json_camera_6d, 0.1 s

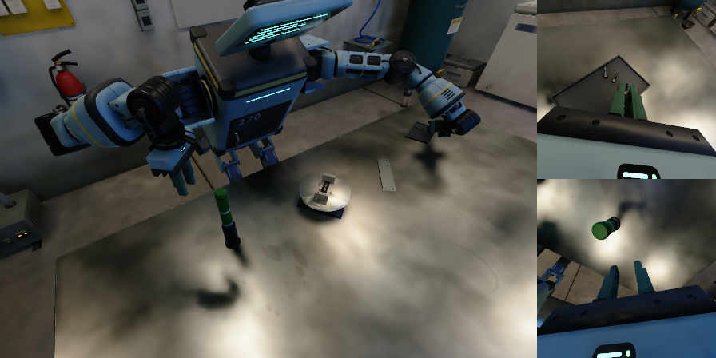R -191 14 602, 5 73 68, -22 67 -71, 28. L 721 -224 1140, 6 -10 99, 100 -1 -6, 8. Base. Camera 674, -5 -73 -68
{"right": {"position": [-0.191, 0.014, 0.602], "rotation": [0.974, 0.113, -0.197, -0.221, 0.669, -0.710], "gripper": 0.028}, "left": {"position": [0.721, -0.224, 1.140], "rotation": [-0.015, -0.995, -0.097, 0.998, -0.009, -0.063], "gripper": 0.008}, "base": [0.000, 0.000, 0.000]}

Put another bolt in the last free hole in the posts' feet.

{"right": {"position": [-0.192, 0.014, 0.602], "rotation": [0.974, 0.113, -0.197, -0.221, 0.668, -0.710], "gripper": 0.028}, "left": {"position": [0.710, -0.233, 1.123], "rotation": [0.046, -0.994, -0.094, 0.997, 0.052, -0.054], "gripper": 0.000}, "base": [0.000, 0.000, 0.000]}
